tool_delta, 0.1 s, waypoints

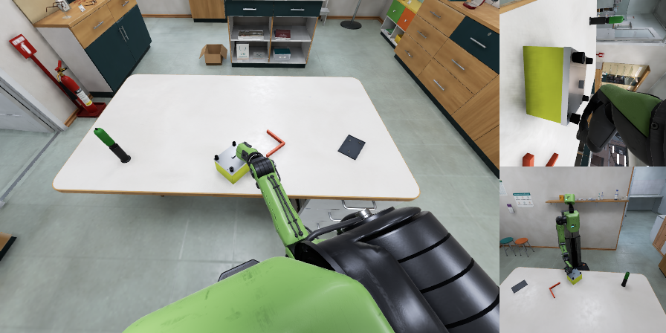R 4 629 514, 31 55 77, -93 0 38, 0, tips 18 41 106, 19 54 107, 6 44 69, -10 41 62. Base. Head -22 56. Camera 1505, 0 83 56, 100 0 0

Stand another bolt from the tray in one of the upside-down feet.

R501500497494485498500t500501499i500497499m500500500r500500500 B500500500 E500499
